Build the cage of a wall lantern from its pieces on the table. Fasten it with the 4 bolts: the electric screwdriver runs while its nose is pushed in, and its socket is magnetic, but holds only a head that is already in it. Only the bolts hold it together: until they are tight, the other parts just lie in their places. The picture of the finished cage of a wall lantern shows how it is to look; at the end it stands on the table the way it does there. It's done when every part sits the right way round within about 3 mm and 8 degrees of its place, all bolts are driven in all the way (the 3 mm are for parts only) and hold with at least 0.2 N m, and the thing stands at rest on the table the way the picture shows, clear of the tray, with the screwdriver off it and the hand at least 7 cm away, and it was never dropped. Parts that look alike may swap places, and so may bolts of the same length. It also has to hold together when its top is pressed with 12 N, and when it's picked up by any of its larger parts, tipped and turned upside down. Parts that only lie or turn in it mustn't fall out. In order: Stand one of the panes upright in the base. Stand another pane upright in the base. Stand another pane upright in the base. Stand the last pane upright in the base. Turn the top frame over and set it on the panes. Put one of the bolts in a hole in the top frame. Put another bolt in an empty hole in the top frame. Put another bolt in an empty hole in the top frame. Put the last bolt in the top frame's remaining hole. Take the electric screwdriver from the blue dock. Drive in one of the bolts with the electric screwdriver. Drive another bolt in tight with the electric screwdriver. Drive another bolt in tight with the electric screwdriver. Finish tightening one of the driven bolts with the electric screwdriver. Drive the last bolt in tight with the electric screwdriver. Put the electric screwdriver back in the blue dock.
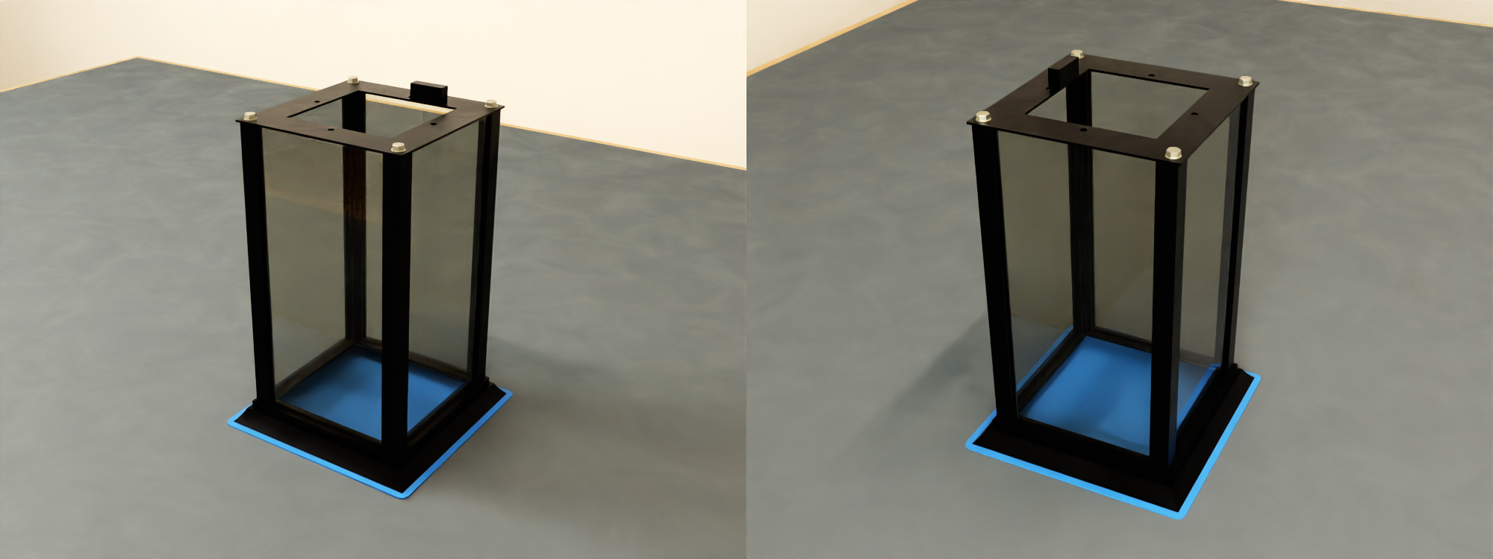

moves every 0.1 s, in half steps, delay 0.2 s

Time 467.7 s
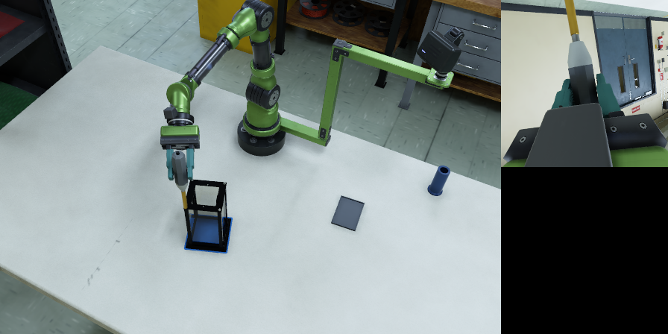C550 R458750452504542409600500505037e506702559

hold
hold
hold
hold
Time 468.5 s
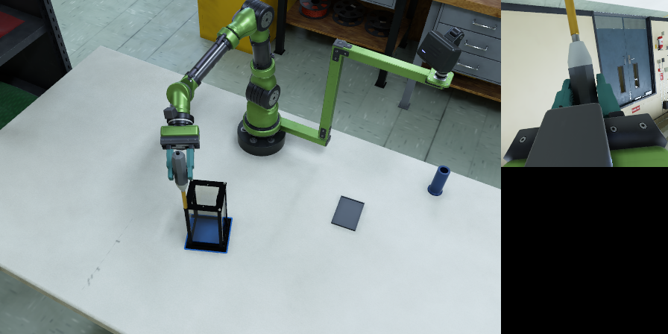C550 R458750452504542409600500505037e506702559

hold
hold
hold
hold
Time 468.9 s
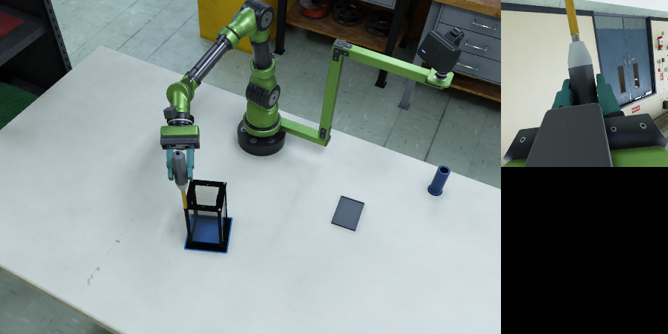C550 R458750452504542409600500505037e506702559

hold
hold
hold
hold
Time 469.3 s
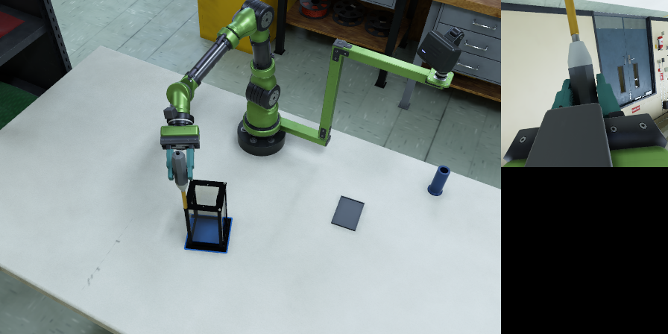C550 R458750452504542409600500505037e506702559

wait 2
R500506500
R500502500
R500498500
R500494500
R500490500
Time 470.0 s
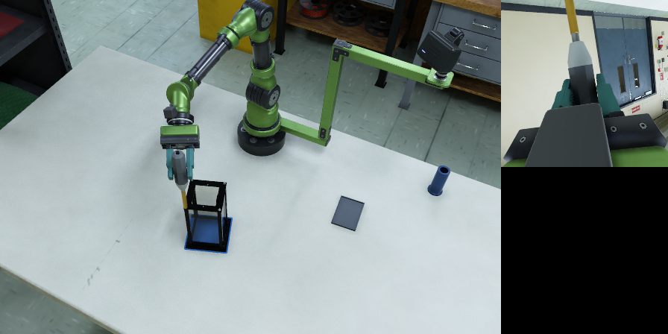C550 R458749452504542409600500505037e506702559

R497480501
R511472501
R530470498
R556476493
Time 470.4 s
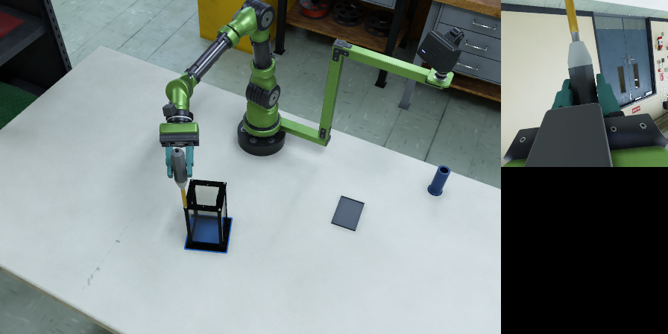C550 R458746452504543410600500505037e506702559

R574486491
R582496490
R574500491
R553506493
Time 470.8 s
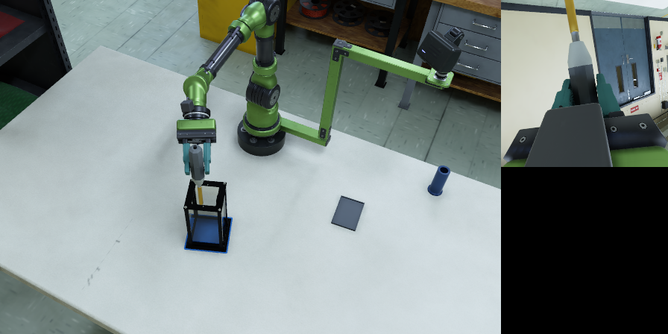C550 R472743450504543410600500505037e511701564

R528514499
R509516500
R502512501
hold
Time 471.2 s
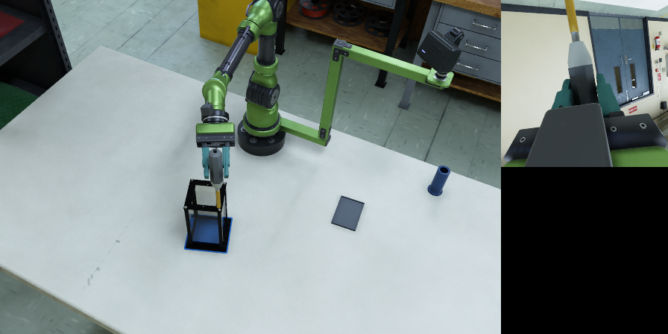C550 R481745449504543410600500505037e514701568

R500500500
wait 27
R501502503
R501506503
R502506501
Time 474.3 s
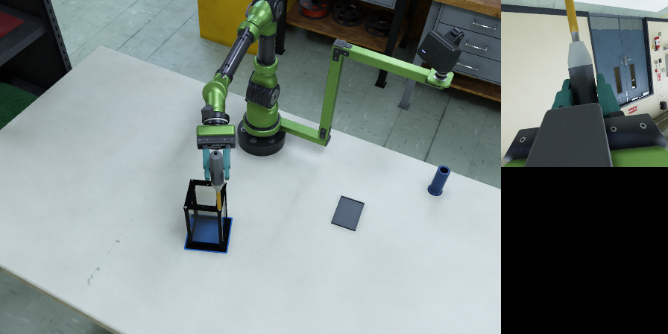C550 R481746449504543410600500505037e513701568

R500506500
hold
R498502499
hold
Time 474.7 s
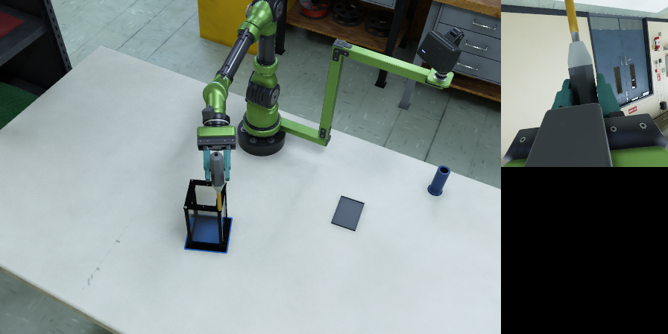C550 R482747449504543410600500505037e513701568

R500502500
R500504500
R499504502
R499504502
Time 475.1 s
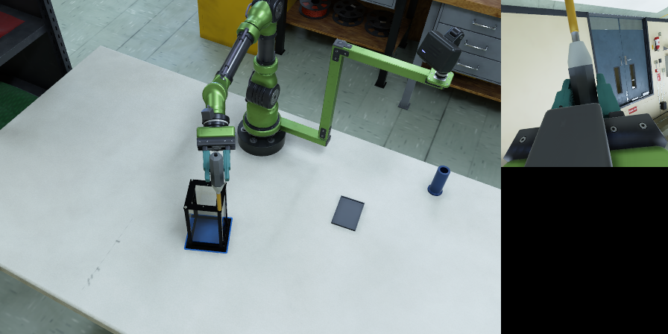C550 R481748449504543410600500505037e513701567

R500506500
R500508500
hold
R502508501
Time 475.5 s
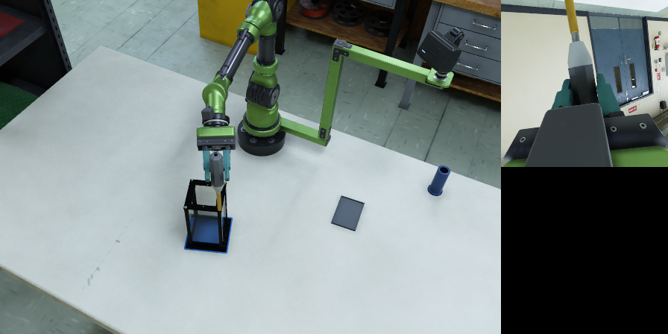C550 R481748450504542409600500505037e513701567

R502510501
R500508500
R500508500
R500508500
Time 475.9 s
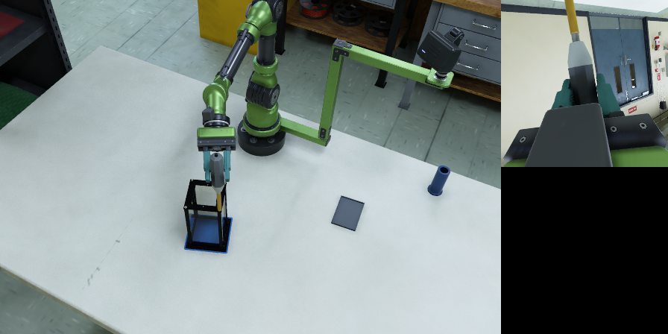C550 R482748450504542409600500505037e513701567

R500508500
hold
R498508499
hold
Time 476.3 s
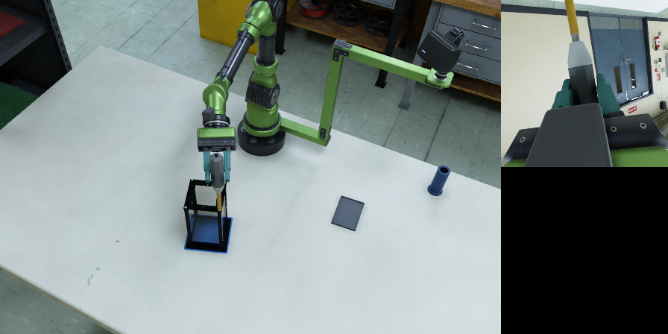C550 R482749450504542409600500505037e513701567

hold
R500506500
hold
R501508498
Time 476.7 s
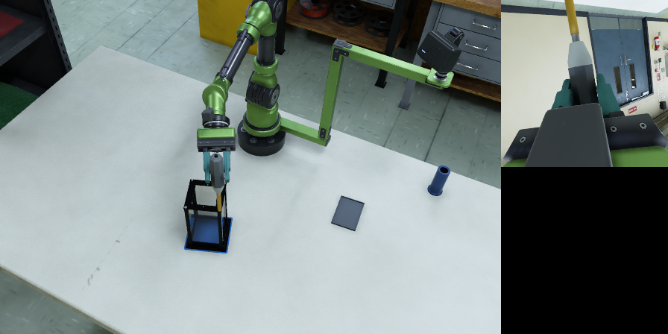C550 R481749450505542409600500505037e513701567

hold
hold
R500508500
hold
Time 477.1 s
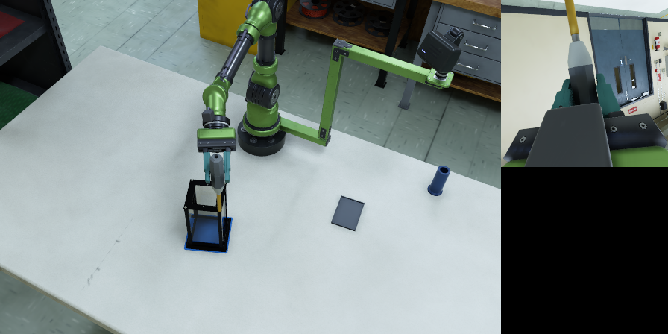C550 R481749450504542410600500505037e513701567

hold
hold
R500508500
hold
